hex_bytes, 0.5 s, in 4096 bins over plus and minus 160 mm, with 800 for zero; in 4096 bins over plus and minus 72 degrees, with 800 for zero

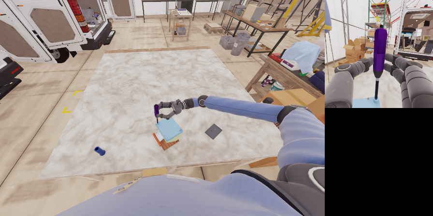R -32 610 443, -93 -4 -36, -36 -1 93, 23, tips 0 -24 176, 15 23 177, -15 22 178. Base. Head -4 51. Camera 952, 0 78 62, 100 0 0

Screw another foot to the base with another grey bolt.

7E27FA7FF800800800F16800800800800800800800800800800800800800800
